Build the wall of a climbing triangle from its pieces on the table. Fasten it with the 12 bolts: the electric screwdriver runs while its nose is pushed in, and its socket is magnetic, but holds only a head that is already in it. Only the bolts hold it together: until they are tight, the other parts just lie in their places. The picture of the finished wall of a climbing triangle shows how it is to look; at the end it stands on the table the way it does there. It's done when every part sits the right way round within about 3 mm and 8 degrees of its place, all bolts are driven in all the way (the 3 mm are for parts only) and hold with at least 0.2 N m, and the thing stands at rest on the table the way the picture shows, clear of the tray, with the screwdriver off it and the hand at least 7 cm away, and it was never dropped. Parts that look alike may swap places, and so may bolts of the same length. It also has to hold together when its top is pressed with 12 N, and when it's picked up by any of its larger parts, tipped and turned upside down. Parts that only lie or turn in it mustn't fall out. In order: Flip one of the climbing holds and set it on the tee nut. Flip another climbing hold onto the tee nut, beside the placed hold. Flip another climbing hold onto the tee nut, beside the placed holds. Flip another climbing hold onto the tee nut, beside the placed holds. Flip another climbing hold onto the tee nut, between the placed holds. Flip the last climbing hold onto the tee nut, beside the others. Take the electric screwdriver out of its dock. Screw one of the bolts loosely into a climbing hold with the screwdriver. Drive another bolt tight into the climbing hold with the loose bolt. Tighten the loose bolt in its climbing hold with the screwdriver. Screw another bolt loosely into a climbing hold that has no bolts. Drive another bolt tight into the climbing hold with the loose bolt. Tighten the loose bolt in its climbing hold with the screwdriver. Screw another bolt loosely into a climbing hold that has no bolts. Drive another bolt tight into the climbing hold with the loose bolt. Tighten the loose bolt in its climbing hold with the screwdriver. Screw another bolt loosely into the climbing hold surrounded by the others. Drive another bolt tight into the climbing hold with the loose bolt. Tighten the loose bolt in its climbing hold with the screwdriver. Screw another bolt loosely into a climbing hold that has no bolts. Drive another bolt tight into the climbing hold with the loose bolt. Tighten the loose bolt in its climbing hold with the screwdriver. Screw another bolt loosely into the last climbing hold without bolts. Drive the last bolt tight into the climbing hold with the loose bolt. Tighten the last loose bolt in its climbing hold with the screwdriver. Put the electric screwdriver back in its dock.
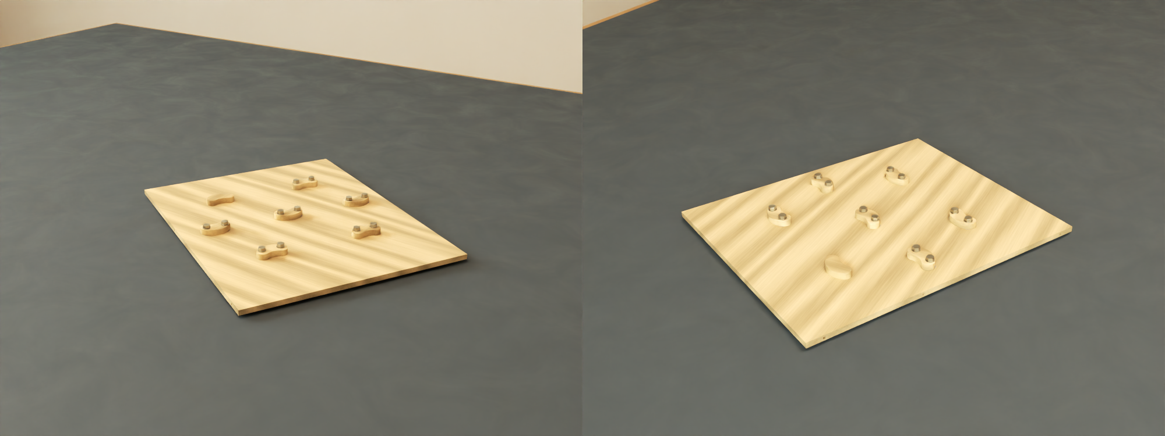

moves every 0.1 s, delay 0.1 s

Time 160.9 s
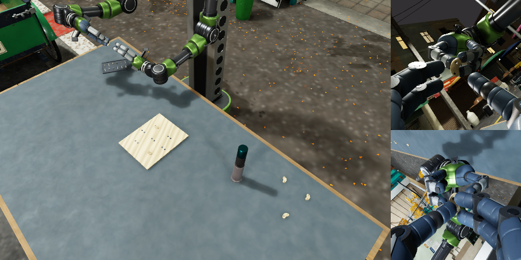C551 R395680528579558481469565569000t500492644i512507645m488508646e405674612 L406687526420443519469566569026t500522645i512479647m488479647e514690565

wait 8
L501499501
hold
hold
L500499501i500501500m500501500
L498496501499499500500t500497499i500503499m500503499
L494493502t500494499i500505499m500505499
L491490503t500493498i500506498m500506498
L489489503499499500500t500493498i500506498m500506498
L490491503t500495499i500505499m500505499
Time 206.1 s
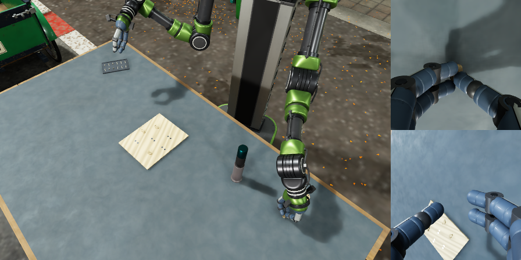C551 R411680513467579449508556582026t500478646i512521647m488521647e505690552 L581740346500600500543500410000t500506644i512494646m488493646e597668443

R544497459502481489500 L498477513501496509500
R549497455503478487500 L497479518502494512500
R551497451503477487500 L496482522502493515500
R551497449503477486500 L494484525503492517500
R551496448503477486500 L494486527503492519500
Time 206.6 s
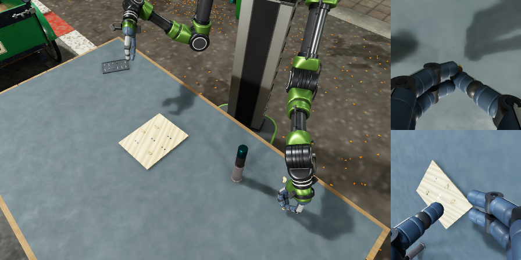C551 R428679496492584447494553585026t500478646i512521647m488521647e503690550 L580732351486599501548508413000t500506644i512494646m488493646e600673449

R551496447502477486500 L494486527503491520500
R551496447502476486500 L494486528503491520500
R550497447502476486500 L493486528503491520500
R551496448503476486500 L493487528503491520500
R552497448503477486500 L493487528503490521500
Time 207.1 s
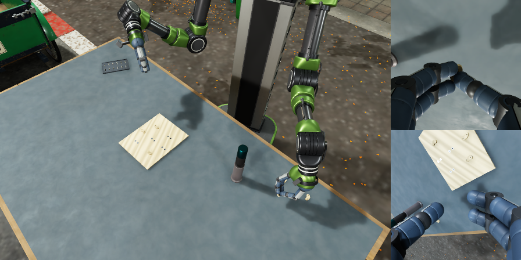C551 R448678475524585452478553582026t500478646i512521647m488521647e497689545 L576726362461592501555524420000t500506644i512494646m488493646e605679458

R553497448503477485500 L493487529503490521500
R553497447503477485500 L493487529503490521500
R553496447502477486500 L492486530503491522500
R553495448502477486500 L493486530503491522500
R554494448502477486500 L493486531503490522500
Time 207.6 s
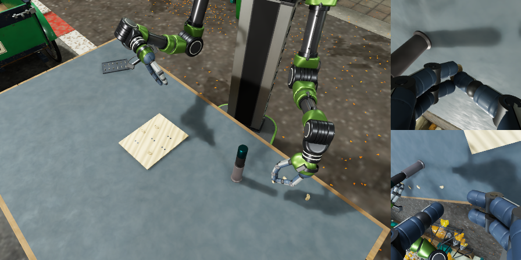C551 R468677455552579468463555575026t500478646i512521647m488521647e492686534 L572721373437578498555543428000t500506644i512494646m488493646e609685469

R555495448503477486500 L493487532503490522500
R555496447503477486500 L493487532503490522500
R554496447502478486500 L492487532503490522500
R551496449502479486500 L492487532503490522500
R548496452502480487500 L492488533503490522500
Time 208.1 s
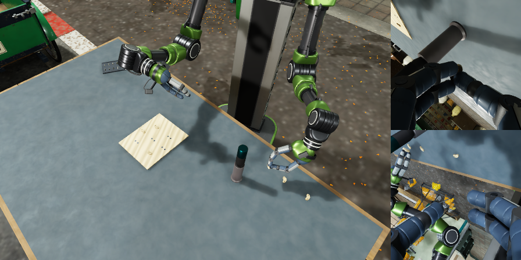C551 R489676434573568491452560564026t500478646i512521647m488521647e489681518 L569716384418557490550561438000t500506644i512494646m488493646e613689483

R540497461502483489500 L492487533503491522500
R532498470501487492500 L492487532503491521500
R521499482 L489486529505492521500
R511499491500496498500 L485486527508494521500
R505499498 L479485523513498521500
